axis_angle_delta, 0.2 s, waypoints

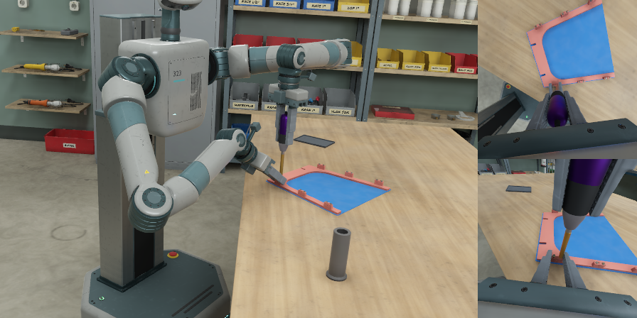R 447 80 28, 25 75 -61, 95 -32 0, 28. L 456 79 163, 0 2 -100, 95 -32 0, 34. Base. Camera 1167 -1331 632, -50 80 -33, 84 54 6

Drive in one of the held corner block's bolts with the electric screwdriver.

right position: 0.0 0.0 -0.2; rotation: -0.67 0.72 0.16 0.2; gripper: 0.0
left position: 0.0 0.0 -0.4; rotation: 0.48 -0.87 -0.09 0.2; gripper: 0.0
base: 0.0 0.0 0.0
